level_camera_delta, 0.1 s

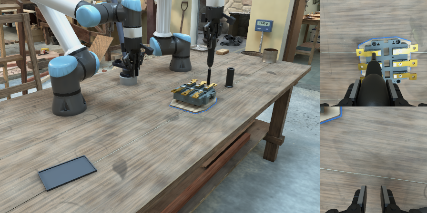R -110 349 1118, 1 100 -1, -53 0 -85, 20. L 231 232 1180, 1 100 0, -65 1 -76, 35. Camera 520, 0 42 91, 100 -1 0

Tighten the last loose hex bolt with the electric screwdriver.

R500500500 L500500501500500500465
